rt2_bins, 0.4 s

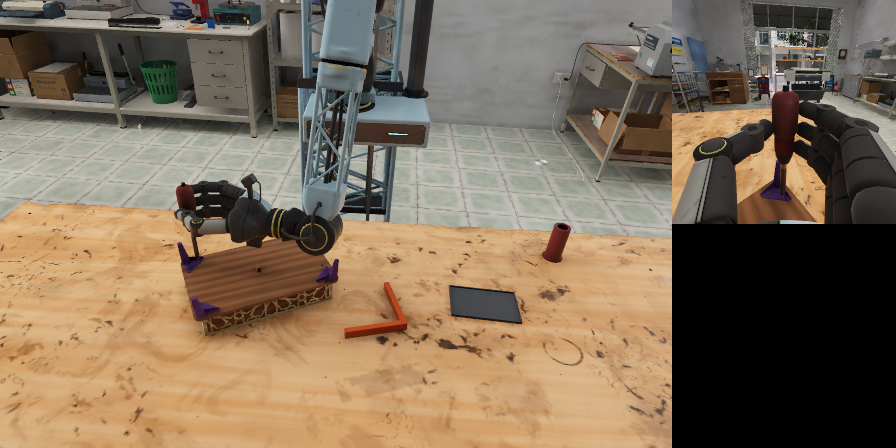R 592 -294 202, -17 -99 1, -98 17 -4, 29, tips 0 -26 175, 30 26 178, 0 27 178, -30 25 177. Camera 1359 60 702, -83 -6 -56, -8 100 2

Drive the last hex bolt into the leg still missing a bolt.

0 128 128 125 128 128 128 231 128 128 128 128 128 128 128 128 128 128 128 128
